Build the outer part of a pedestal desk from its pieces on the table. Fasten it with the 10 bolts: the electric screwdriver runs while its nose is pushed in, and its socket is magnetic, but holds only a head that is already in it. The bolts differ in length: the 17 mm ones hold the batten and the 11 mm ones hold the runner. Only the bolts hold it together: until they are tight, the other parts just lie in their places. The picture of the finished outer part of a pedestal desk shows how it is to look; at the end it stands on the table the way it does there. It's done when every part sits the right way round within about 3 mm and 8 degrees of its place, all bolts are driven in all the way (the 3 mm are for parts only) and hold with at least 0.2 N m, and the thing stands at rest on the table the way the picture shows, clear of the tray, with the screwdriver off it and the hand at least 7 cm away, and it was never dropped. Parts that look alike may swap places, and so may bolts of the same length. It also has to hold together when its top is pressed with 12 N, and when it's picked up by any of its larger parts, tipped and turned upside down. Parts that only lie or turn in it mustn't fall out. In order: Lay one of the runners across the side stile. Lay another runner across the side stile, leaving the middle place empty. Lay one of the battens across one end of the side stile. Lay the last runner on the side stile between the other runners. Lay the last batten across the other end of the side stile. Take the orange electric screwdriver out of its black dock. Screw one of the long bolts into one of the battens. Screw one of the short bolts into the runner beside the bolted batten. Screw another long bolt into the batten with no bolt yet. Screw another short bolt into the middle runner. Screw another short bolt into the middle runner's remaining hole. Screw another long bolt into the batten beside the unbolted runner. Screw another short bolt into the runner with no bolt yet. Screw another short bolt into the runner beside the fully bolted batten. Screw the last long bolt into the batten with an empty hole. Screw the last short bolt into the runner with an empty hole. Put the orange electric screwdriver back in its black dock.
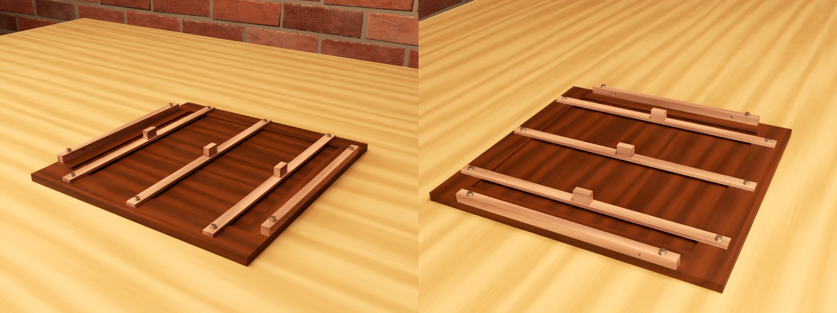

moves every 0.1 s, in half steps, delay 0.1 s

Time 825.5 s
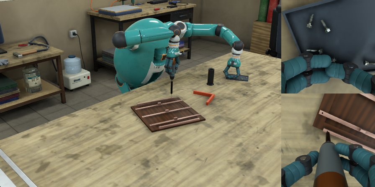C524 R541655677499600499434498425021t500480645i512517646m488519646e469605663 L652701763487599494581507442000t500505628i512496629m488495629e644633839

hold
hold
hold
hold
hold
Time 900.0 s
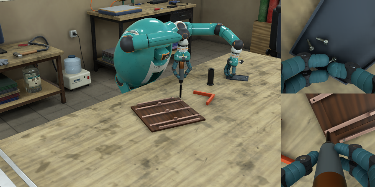C524 R553659670500600500400500497021t500480645i512517646m488519646e479610661 L650701770483598499524503403000t500507630i512494630m488494630e643633843

Lt500498498i500502499m500502499
Lt500496496i500503498m500503498
Li500504498
Lt500499499i500501500m500501500
Lt500499500
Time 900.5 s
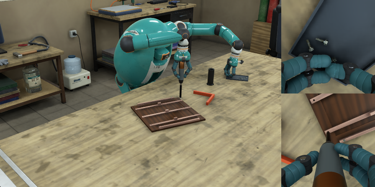C524 R553659670500600500400500497021t500480645i512517646m488519646e479610661 L650701770483598499524503403000t500505628i512495629m488496629e643633843

hold
L500502500
hold
hold
hold
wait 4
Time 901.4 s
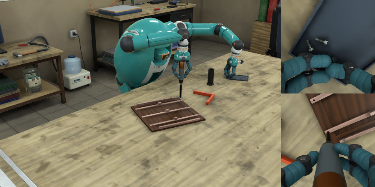C524 R553659670500600500400500497021t500480645i512517646m488519646e479610661 L650701770483598499524503403000t500505628i512495629m488496629e643633843

hold
hold
hold
hold
hold
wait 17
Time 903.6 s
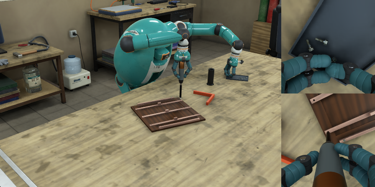C524 R553659670500600500400500497021t500480645i512517646m488519646e479610661 L650701770483598499524503403000t500505628i512495629m488496629e643633843

hold
hold
hold
hold
hold
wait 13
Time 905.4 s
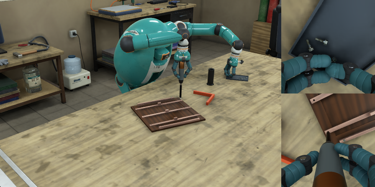C524 R553659670500600500400500497021t500480645i512517646m488519646e479610661 L650701770483598499524503403000t500505628i512495629m488496629e643633843

hold
hold
hold
hold
hold
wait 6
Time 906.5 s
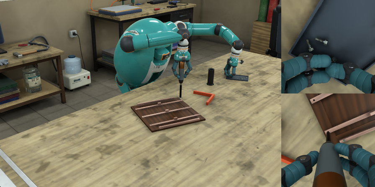C524 R553659670500600500400500497021t500480645i512517646m488519646e479610661 L650701770483598499524503403000t500505628i512495629m488496629e643633843

hold
hold
hold
hold
hold
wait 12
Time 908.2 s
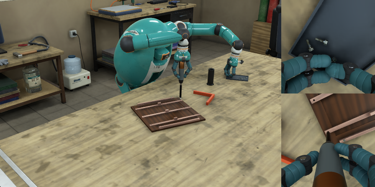C524 R553659670500600500400500497021t500480645i512517646m488519646e479610661 L650701770483598499524503403000t500505628i512495629m488496629e643633843

hold
Rm500486494
hold
hold
hold
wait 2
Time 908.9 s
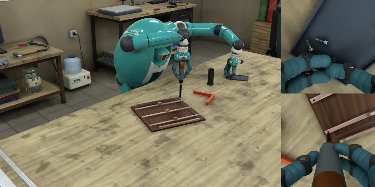C524 R553659670500600500400500497021t500480645i512517646m488518645e479610661 L650701770483598499524503403000t500505628i512495629m488496629e643633843

hold
hold
R501500498
R502504497
R502508497
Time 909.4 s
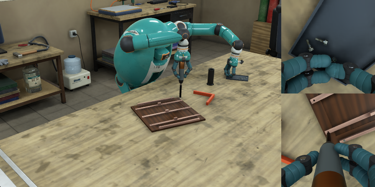C524 R553659670500600500400500497021t500480645i512517646m488518645e479610661 L650701770483598499524503403000t500505628i512495629m488496629e643633843

R500508500
R500510503
hold
R500502500m500487495
hold
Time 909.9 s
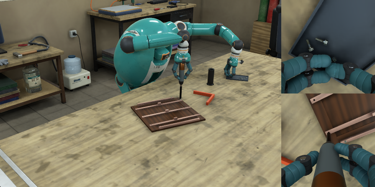C524 R553661670500600500400500497021t500480645i512517646m488518645e480611661 L650701770483598499524503403000t500505628i512495629m488496629e643633843

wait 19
R500500500
R500496500
R501492498
R502490497
Ri500490496
R501498498
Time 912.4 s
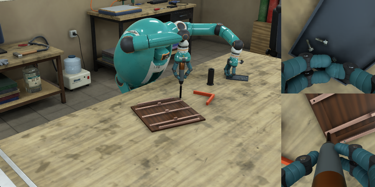C524 R553660669500600500400500497021t500480645i512517646m488518645e480611661 L650701770483598499524503403000t500505628i512495629m488496629e643633843

R501504498
R500508500
hold
R500500500
hold
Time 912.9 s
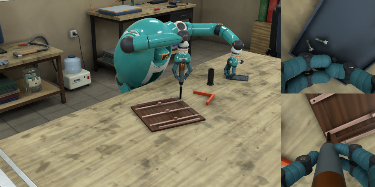C524 R553661669500600500400500497021t500480645i512517646m488518645e480611661 L650701770483598499524503403000t500505628i512495629m488496629e643633843

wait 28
Rm500487496
R502500501
hold
R502500504m500487495
R500502503
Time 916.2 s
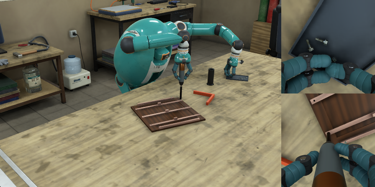C524 R554661669500600500400500497021t500480645i512517646m488519646e480611661 L650701770483598499524503403000t500505628i512495629m488496629e643633843

R502502501
R501504498
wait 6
R500502500t500520491i500487495m500484494
R500506500t500521490i500486494m500483493
R500512500
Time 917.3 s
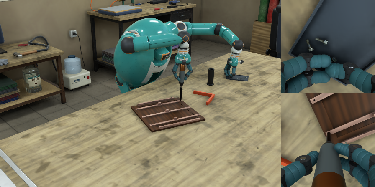C524 R554662670500600500400500497020t500480645i512517645m488518645e480612661 L650701770483598499524503403000t500505628i512495629m488496629e643633843

R500512500
R500510500i500486495 Li500501500
R500510500
R500510500
R498512499
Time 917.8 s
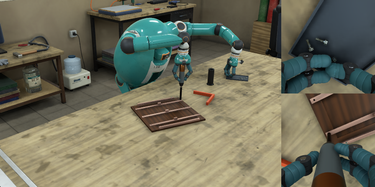C524 R554663670500600499400500497020t500481644i512517645m488518645e480612661 L650701770483598499524503403000t500505628i512496629m488496629e643633843

hold
R501512498
hold
R500512500
hold
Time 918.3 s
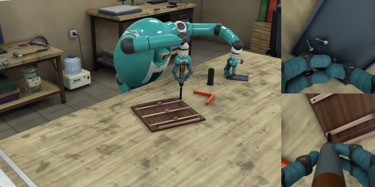C524 R554664670500600500400500497020t500481644i512517645m488519645e480612661 L650701770483598499524503403000t500506628i512496629m488496629e643633843

R500512500
hold
R498512499
hold
hold
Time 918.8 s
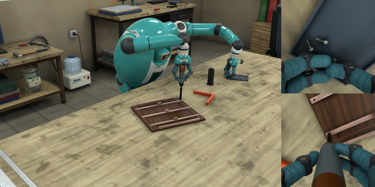C524 R554664670500600499400500497020t500481644i512517645m488519645e480612661 L650701770483598499524503403000t500506628i512496629m488496629e643633843

R500512500
Re505552494
hold
R498514499t500521491m500484495 L498496499m500501500
R501512498 L500488497
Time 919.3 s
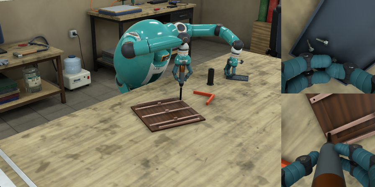C524 R554664670500600500400500497020t500480644i512517645m488518645e481619660 L650701770483598499524503403000t500506628i512496629m488496629e643634843

R500510500 L499472494498502503500
L497456490495506504500
R498512499 L489452477488516506500
R500514500 L476454458479530512500t500499500
L465460443471538516500
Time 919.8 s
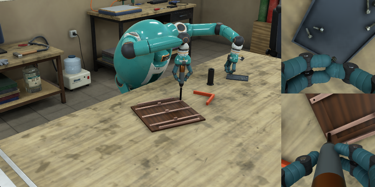C524 R554664670500600499400500497020t500481644i512517645m488519645e481618660 L648693768480598496518499402000t500506628i512496630m488496630e643632843

L460466436466544520500
L459468433465546521500
L462468430463546520500
L458470428460546518500
R498514499 L457470427458544517500
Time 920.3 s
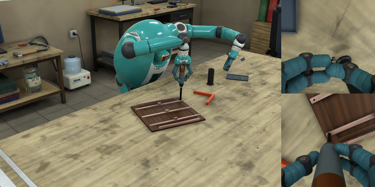C524 R554665670500600499400500497020t500481644i512517645m488519645e481618660 L637682750457588479481468407000t500505629i512495630m488496630e644637835

L457472427455540514500
L457478427453538513500
L457486427450536511500
L456492424447532508500
L454498424445528507500
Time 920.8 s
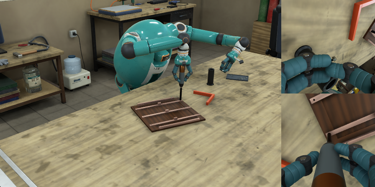C524 R554665670500600499400500497020t500481644i512517645m488519645e481619660 L624675730436568466457431442000t500505629i512495630m488496630e644648821

L455500426445526504500
L457500427443522503500
L458500425439518503500
R500514500 L458500425439516503500
L458500425440516501500
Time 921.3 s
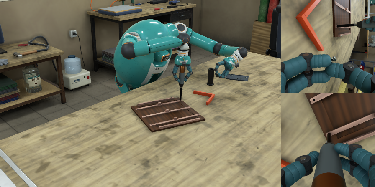C524 R554665670500600499400500497020t500481644i512517645m488519645e481619660 L612674709423542452453412497000t500505629i512495630m488496630e637664808

L460500429446514500500
L466500438454512502500
L476498455467508501500
L485500469478504499500
Rm500483494 L493502483487502501500
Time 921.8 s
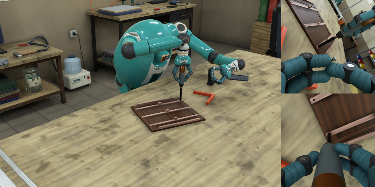C524 R554665670500600499400500497020t500481644i512517645m488519645e481619660 L602673693416519449457419540000t500505629i512495630m488496630e627673792

R500512500502502501500
Rm500483494
R500514500 L500500500
hold
hold
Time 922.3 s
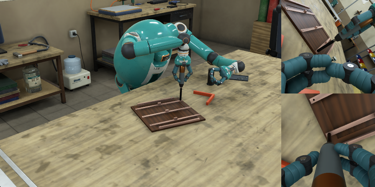C524 R554665670500600500400500497020t500481644i512517645m488519645e481619660 L600672690415514449458423547000t500505629i512495630m488496630e625674790

hold
hold
hold
hold
hold
R496512499501500498500t500519492i500487495m500484495
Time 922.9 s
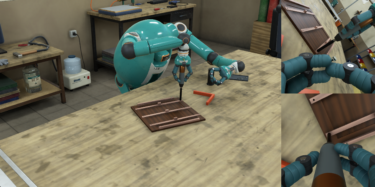C524 R554665670500600500400500497020t500481644i512517645m488519645e481619660 L600672690415514449458422547000t500505629i512495630m488496630e625674790

R491508496505500494500t500518493i500488496m500485495
R485506489509500487500t500517493i500489496m500486495
R474504481515500479500
R465506477520500470500t500516494m500487496
R460512476522500466500i500490497
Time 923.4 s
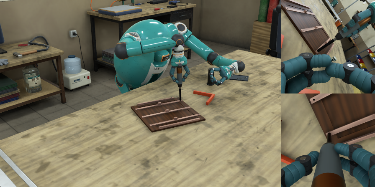C524 R550665667513599508401513498020t500480644i512517645m488519645e471619660 L600673690415514449458422547000t500505629i512495630m488496630e625674790

R460518476523500465500
R463522476522498466500t500516494
R466516478518500471500
R475502484514500478500
R489484495508498486500
